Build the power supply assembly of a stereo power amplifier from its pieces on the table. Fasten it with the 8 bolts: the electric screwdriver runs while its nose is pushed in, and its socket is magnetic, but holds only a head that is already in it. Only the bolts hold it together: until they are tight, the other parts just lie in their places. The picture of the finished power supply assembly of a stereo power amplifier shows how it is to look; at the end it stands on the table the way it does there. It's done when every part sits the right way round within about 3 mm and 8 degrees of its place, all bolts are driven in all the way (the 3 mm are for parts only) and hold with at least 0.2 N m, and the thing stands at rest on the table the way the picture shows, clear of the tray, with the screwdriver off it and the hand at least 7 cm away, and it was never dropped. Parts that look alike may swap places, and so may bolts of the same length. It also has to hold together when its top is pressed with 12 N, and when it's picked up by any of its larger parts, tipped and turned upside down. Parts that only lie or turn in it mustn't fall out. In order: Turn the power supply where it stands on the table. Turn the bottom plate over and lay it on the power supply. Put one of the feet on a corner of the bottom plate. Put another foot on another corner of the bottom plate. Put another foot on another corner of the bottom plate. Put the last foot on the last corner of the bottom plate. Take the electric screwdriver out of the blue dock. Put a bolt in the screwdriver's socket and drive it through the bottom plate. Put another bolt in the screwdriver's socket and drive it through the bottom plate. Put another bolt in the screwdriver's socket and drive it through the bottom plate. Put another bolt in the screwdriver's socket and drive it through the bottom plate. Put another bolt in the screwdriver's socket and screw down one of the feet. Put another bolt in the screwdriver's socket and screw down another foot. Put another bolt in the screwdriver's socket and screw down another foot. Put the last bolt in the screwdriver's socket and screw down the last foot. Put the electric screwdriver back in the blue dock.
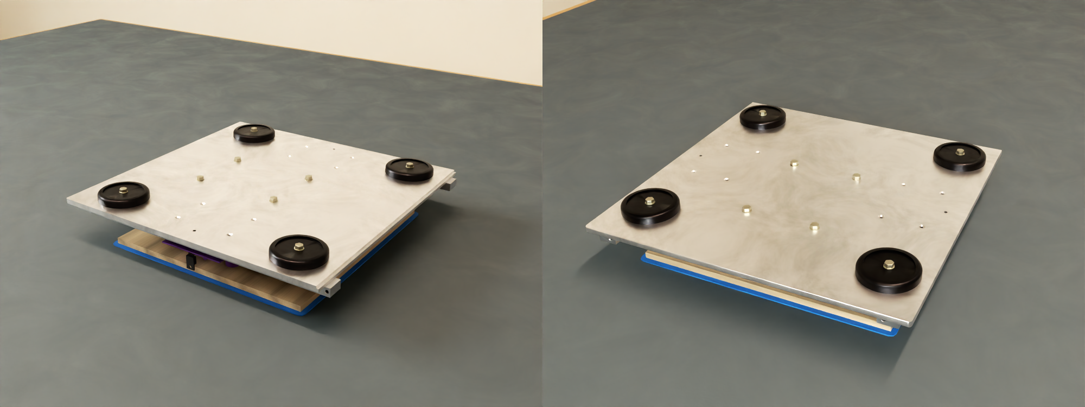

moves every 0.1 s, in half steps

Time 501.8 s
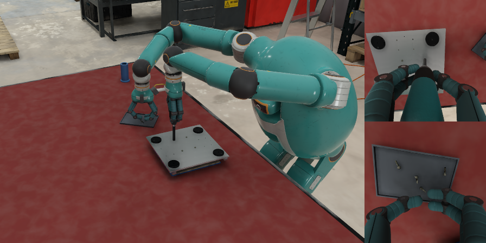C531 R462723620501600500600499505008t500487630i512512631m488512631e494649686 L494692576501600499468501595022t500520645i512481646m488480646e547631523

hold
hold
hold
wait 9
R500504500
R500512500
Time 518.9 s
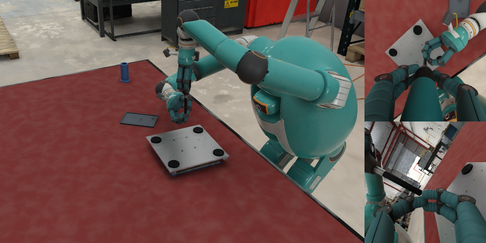C531 R507692577540500408449583477000t500496629i512503630m488503630e518700696 L505661577500600499528501596022t500520645i512481646m488480646e551618521

L500494500
L503494500500500500500
hold
hold
hold
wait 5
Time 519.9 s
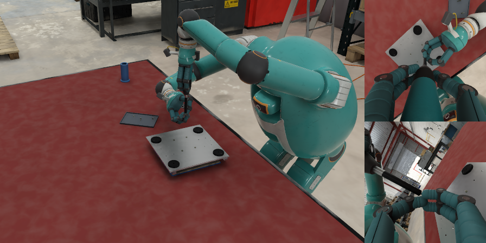C531 R507691577540500408449583477000t500495629i512503630m488503630e518700696 L506661577500600499528501596022t500520645i512481646m488480646e552618521

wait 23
Rm500498499
Rt500499499i500501499m500502499
Rt500494500i500507500m500507500
Rt500492501i500509501m500509501
Rt500492501i500509501
Rt500494501i500505501
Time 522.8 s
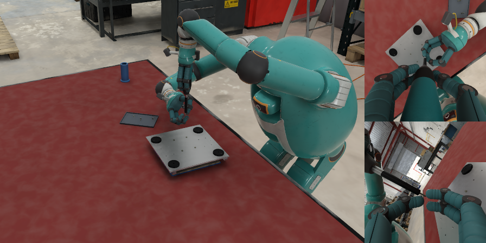C531 R507692577540500408449583477002t500489629i512509630m488509630e518700696 L506661577500600499528501596022t500520645i512481646m488480646e552618521

Ri500502500
hold
Rt500501500 L500496500
L500490500
R500502503 L501484501501496499500
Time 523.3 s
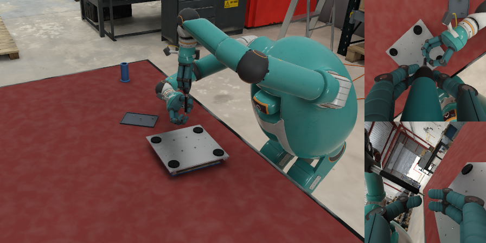C531 R507692577540500408449583477009t500486630i512512631m488512631e518700696 L506660577500600499528501596022t500520645i512481646m488480646e552618521

R497504508t500501500 L509482513501484499500
R491506517504500496500 L520494528500472500500
R482508528516502485500 L531520542500458500500
R472508537532504473500 L537546548500448500500e498500510
R465506541550506459500 L538566547500448500500
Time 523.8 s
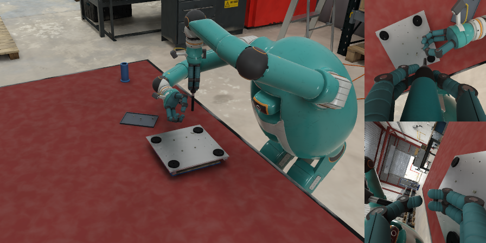C531 R503694583539507408458590489008t500487630i512512631m488512631e517694701 L512663586500600499498501600022t500520645i512481646m488480646e552616524

R460502540563512447500 L533576538501456499500
R458502540569520442500 L523574531501466499500
R458506540569526442500t500501500i500499500m500499500 L516564523500476500500
R458508540570532443500t500505497i500496498m500496498 L509548513500486500500
R458510540568538444500t500509494i500492496m500492496 L504532504
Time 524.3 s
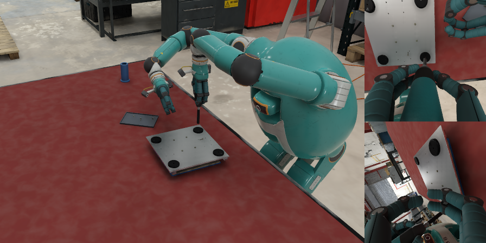C531 R490696595534547419520581555004t500489628i512510630m488510630e508661707 L518683593501600499469501595022t500520645i512481646m488480646e549622526

R458512540567544449500t500514490i500488493m500488493 L500518500501498499500
R459516538565550453500t500511494i500490495 L499510499
R458520537564556457500t500494505i500504503m500504503
R458522537562562461500m500507505
R456522538561566465500i500506504m500506504
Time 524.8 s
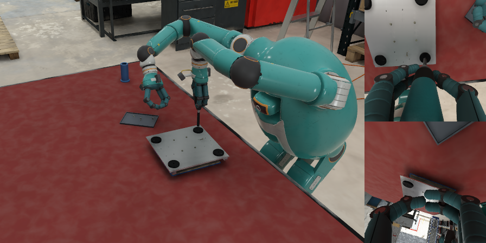C531 R479702605525575439572528564000t500493627i512507629m488507629e505648703 L518685593502600500468501595022t500520645i512481646m488480646e548624525

R458526537558570468500t500496502i500504502m500504502
R458530537556574475500
R458532537553578481500t500498500
R458536537550580486500i500501500m500501500
R458540537548582493500i500501500m500501500
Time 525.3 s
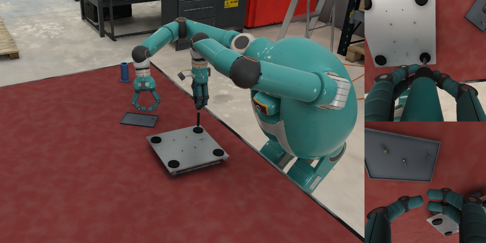C531 R466712618510596474599488494006t500488629i512511631m488511631e500648697 L518685593501600500468501595022t500520645i512481646m488480646e548624525

R458542537545582499500i500501500
R464540531538576503500
R472538523530560505500e484510474
R482532516520542506500
R490524510511522503500
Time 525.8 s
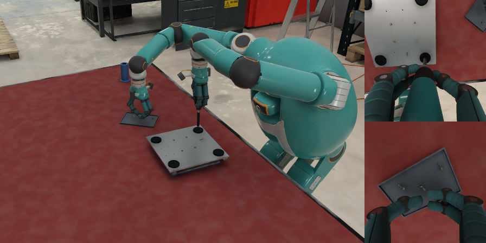C531 R458721625500600498581499442006t500488629i512511631m488511631e495652690 L518685593502600500468501595022t500520645i512481646m488480646e548624525

R496514504
R500506503500502500500
hold
hold
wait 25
L500500500
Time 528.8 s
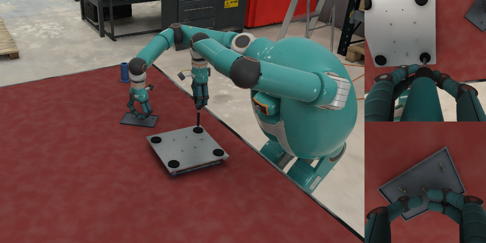C531 R457723626500600500579500439006t500488629i512511631m488511631e495653689 L518685593502600500468500595022t500520645i512481646m488480646e548624525

L500502500
L500504500
L500504500
L500504500
L501502499
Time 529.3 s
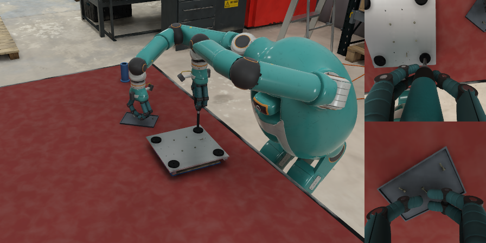C531 R457723626500600500579500439006t500488629i512511631m488511631e495653689 L518686593501600500468500595022t500520645i512481646m488480646e548625525

L501502499
hold
hold
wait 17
L500500503
hold
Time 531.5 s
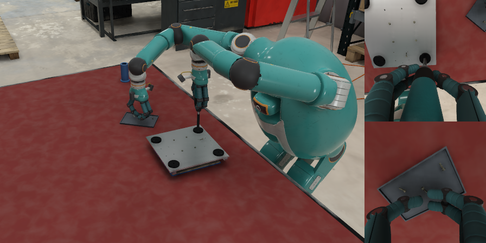C531 R457723626500600500579500439006t500488629i512511631m488511631e495653689 L518687593501600500468500595022t500520645i512481646m488480646e548625525

L501498501
L501498501
L501500501
L500502500
L500502500
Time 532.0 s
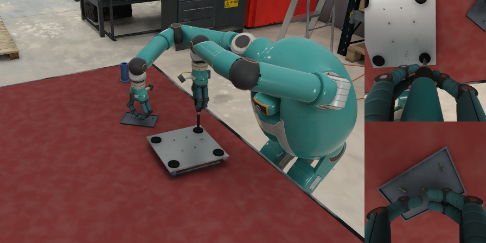C531 R457723626500600500579500439006t500488629i512511631m488511631e495653689 L518688594501600500468501595022t500520645i512481646m488480646e548625525

hold
L500500500
L500502500
hold
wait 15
L503498500
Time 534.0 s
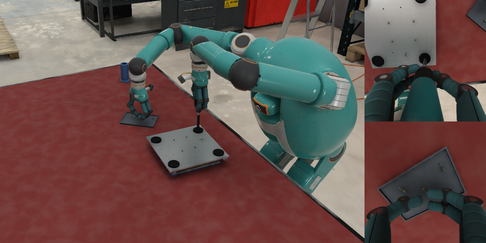C531 R457723626500600500579500439006t500488629i512511631m488511631e495653689 L518688594502600500468500595022t500520645i512481646m488480646e548625525

L504500499
L500502500
L497502503
L496502501
L497502497
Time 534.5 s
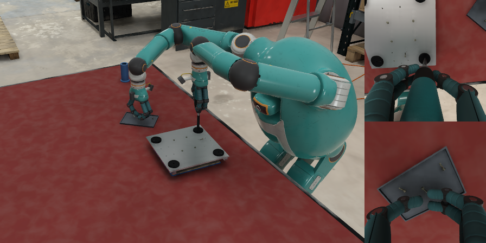C531 R457723626500600500579500439006t500488629i512511631m488511631e495653689 L518689594502600500468501595022t500520645i512481646m488480646e547626526

L502502496
L506500500
L504502504
L498502504
L496502501
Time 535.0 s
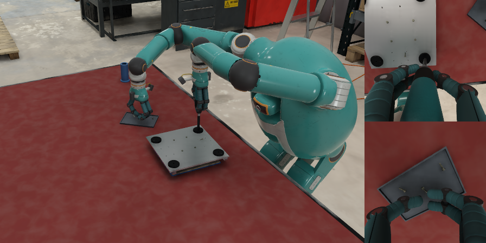C531 R457723626500600500579500439006t500488629i512511631m488511631e495653689 L518689594501600500468501595022t500520645i512481646m488480646e547626526

L496502496
L500500494
L504502496
L504502502
L503500506
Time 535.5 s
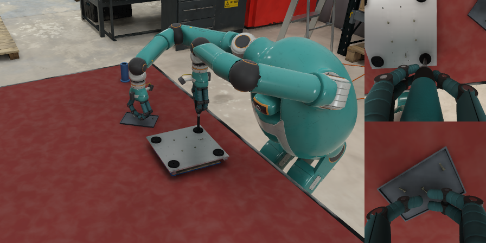C531 R457723626500600500579500439006t500488629i512511631m488511631e495653689 L518689593501600500468500595022t500520645i512481646m488480646e547626525

L500500506
L494500503
L494500497
L499502493
L503500494
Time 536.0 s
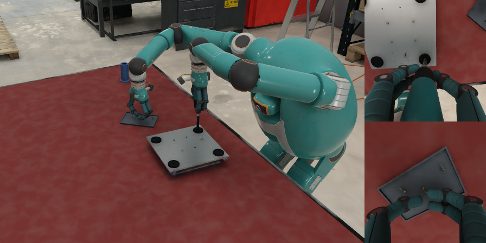C531 R457723626500600500579500439006t500488629i512511631m488511631e495653689 L518689593501600500468500595022t500520645i512482646m488480646e547626525

L507500499
L504500502
L497500503
hold
hold
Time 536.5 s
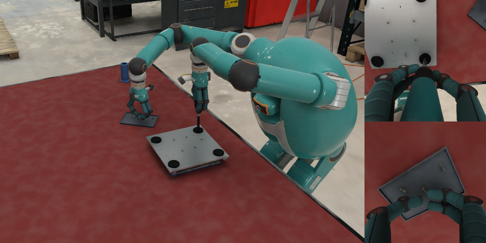C531 R457723626500600500579500439006t500488629i512511631m488511631e495653689 L518689593502600500468501595022t500520645i512481646m488480646e547626525

hold
hold
Le489550494
hold
L500500500
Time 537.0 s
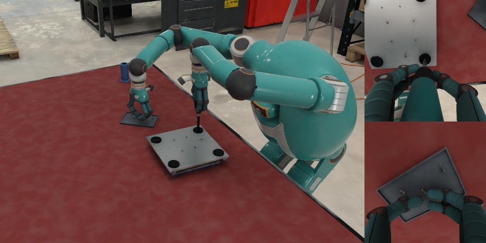C531 R457723626500600500579500439006t500488629i512511631m488511631e495654690 L518689593501600500468500595022t500520645i512482646m488480646e546633524

L501498501499500501500
hold
hold
hold
hold
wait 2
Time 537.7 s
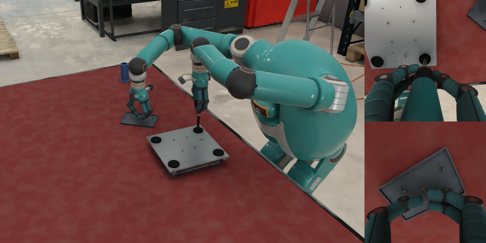C531 R457723626500600500579500439006t500488629i512511631m488511631e495654690 L518689594501600500468501595022t500520645i512482646m488480646e546632525

hold
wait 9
L501504499
L501508499
L500510500
L500510500
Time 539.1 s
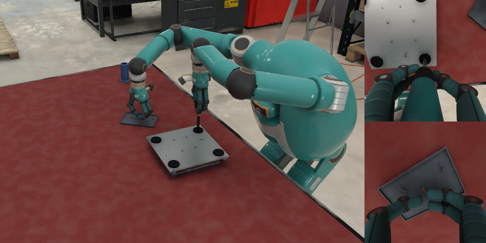C531 R457723626500600500579500439006t500488629i512511631m488511631e495654689 L518690594501600500468501595022t500520645i512481646m488480646e546633525

hold
hold
hold
hold
hold
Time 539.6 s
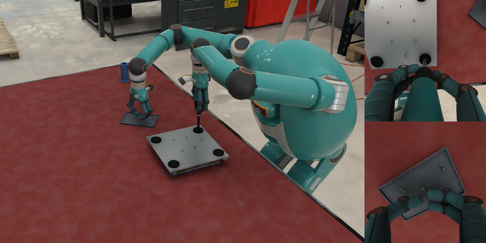C531 R457723626500600500579500439006t500488629i512511631m488511631e495654689 L518690593501600499468501595022t500520645i512481646m488480646e546633525

hold
hold
hold
Le497522497
R499502499 L500508500
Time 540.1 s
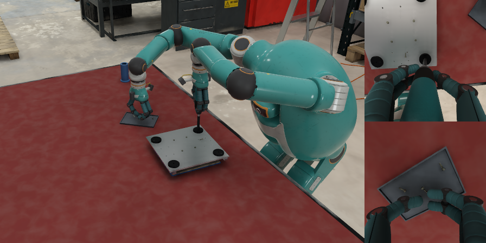C531 R457723626500600500579500439006t500488629i512511631m488511631e495655690 L518690593501600499468501595022t500520645i512481646m488480646e546634525

R500510497
R499514496 Li500524489m500526489
R501522499
R499516501
R500512500
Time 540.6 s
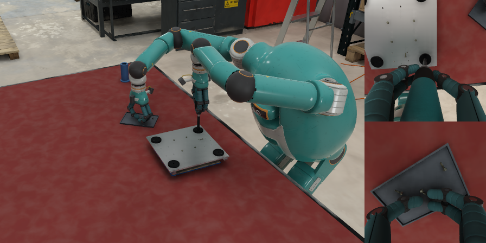C531 R457727625500600500579500439006t500488629i512511631m488511631e495657689 L518690593501600499468501595022t500520645i512482646m488480646e545635524

R499508499
hold
L500510500
Rm500501500
R500500500 L499508501
